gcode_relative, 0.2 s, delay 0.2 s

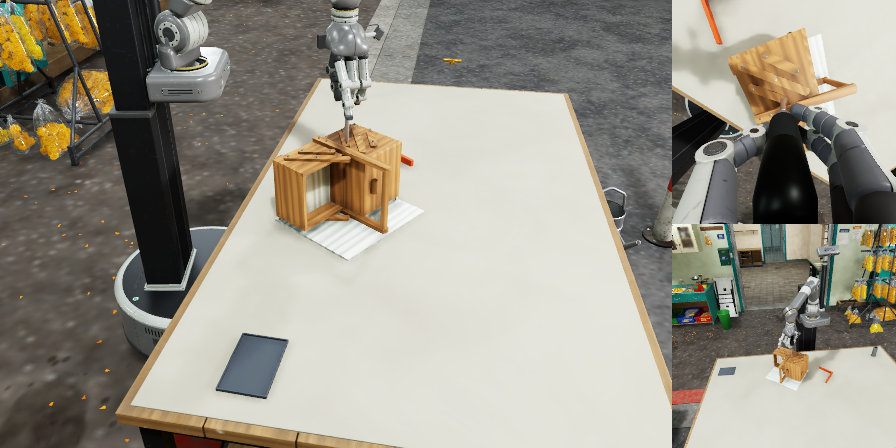R 516 -386 317, -2 -1 -100, 41 -91 0, 18, tips 0 -23 175, 30 16 178, 0 18 177, -30 95 176. Base. Camera 486 -1762 855, 1 84 -55, 100 -1 0

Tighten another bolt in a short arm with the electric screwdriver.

G91 G1 X-0.5 Y0.0 Z-0.3 A0.0 B0.0 C0.0 S3.9
